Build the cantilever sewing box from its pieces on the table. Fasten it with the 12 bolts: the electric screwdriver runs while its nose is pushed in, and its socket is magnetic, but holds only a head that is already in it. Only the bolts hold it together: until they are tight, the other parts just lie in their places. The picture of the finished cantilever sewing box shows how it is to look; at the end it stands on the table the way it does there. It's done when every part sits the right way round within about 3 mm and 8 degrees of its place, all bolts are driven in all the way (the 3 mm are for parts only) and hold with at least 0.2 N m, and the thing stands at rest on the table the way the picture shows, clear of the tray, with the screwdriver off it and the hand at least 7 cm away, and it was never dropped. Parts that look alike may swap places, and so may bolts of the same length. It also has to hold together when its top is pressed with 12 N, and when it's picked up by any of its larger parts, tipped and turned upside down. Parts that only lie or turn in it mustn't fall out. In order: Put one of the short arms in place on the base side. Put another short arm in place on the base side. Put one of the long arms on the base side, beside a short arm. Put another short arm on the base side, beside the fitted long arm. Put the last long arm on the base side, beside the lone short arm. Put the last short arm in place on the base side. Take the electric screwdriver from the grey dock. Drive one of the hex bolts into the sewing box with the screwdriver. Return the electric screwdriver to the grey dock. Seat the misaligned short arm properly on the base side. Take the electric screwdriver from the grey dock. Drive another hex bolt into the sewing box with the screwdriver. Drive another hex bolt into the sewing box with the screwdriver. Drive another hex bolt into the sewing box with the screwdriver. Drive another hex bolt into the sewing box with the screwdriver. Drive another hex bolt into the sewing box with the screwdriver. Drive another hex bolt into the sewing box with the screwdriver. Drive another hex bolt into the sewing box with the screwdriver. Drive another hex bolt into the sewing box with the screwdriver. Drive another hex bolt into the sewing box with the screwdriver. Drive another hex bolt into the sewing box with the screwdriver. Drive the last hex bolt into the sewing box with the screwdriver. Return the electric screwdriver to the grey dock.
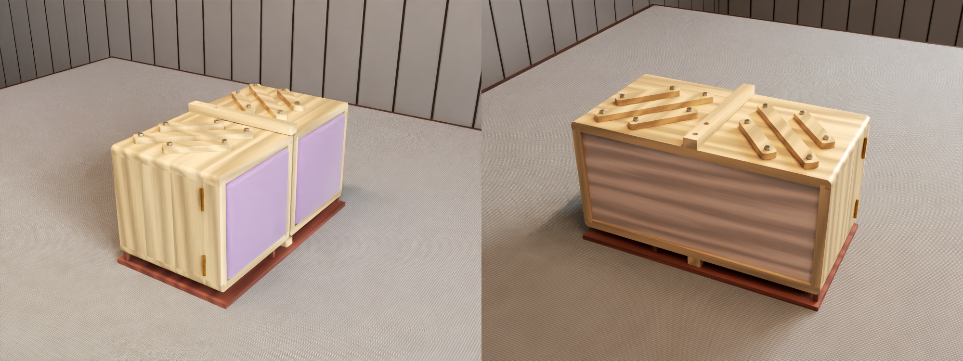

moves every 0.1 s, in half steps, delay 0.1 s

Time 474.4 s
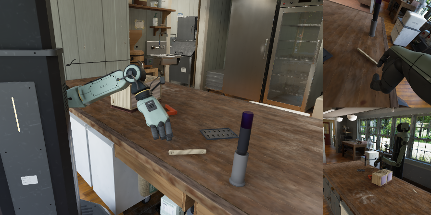C519 R506593435522595521537512408014t522533628i524580631m508552589r487549580e397564460

R500500514500496500500 B500500455
R502500520500496500500 B500500461
R502500523500496500500 B500500469
R505500526500494500500 B500500478
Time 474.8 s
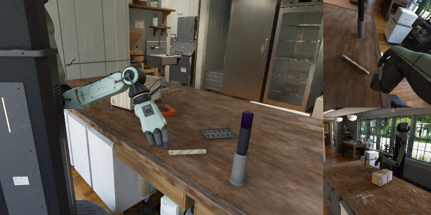C519 R504593422524595519527512405014t522533628i524580631m508552589r487549580e399564458

R504500531500492500500 B500500487
R505500534500492500500
R504500531500492500500
R502498523501494498500
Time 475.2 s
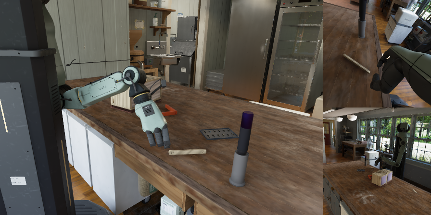C519 R505594425524595519529512405014t522533628i524580631m508552589r487549580e399564459

R501498513501496498500
hold
R502500501
R500500500
hold
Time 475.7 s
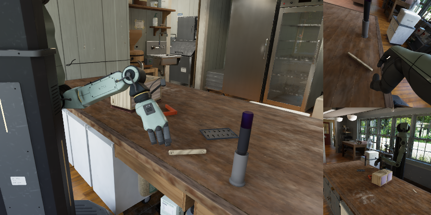C519 R505593427524595520532512406014t522533628i524580631m508552589r487549580e398564459

hold
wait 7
R501502498497506501500
R504504498493512500500
R505506496488518500500
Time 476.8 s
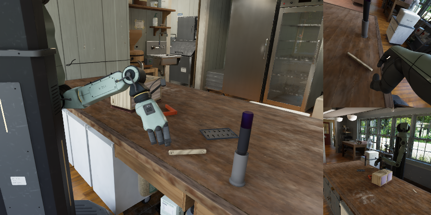C519 R505594427524595519530511405014t522533628i524580631m508552589r487549580e398564459

R506508494487522501500
R505508496487522501500
R503506495489520503500
R502504497492512502500
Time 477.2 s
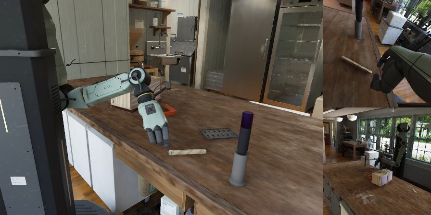C519 R506595426526596507515503401014t522533628i524580631m508552589r487549580e401563460

hold
hold
hold
hold
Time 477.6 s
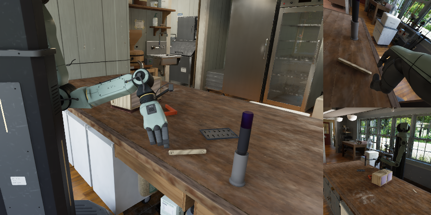C519 R507596425525597502510499401014t522533628i524580631m508552589r487549580e402563460

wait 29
R507502500
R537506502
R565510505
R586514506
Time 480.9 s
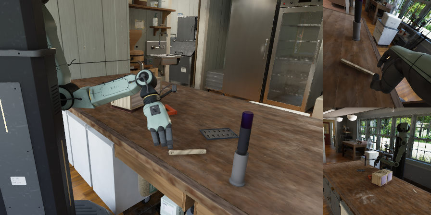C519 R512597425525597502510499401014t522533628i524580631m508552589r487549580e406563460

R586518509
R559518508
R527520505
R510520504
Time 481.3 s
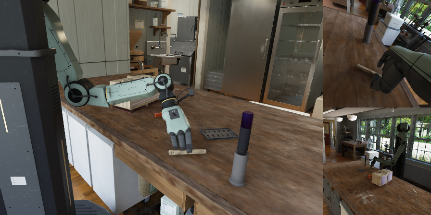C519 R527601427525597502510499401014t522533628i524580631m508552589r487549580e421558460

R500518504
R499514509
R499510513
R497504517
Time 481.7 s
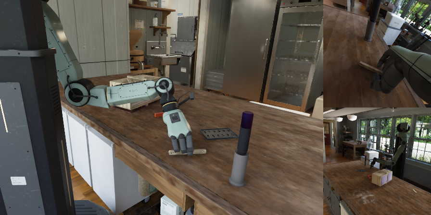C519 R528605428525597502510499401014t522533628i524580631m508552589r487549580e421558460

R497500520
R499492521
R493484515
R469472500
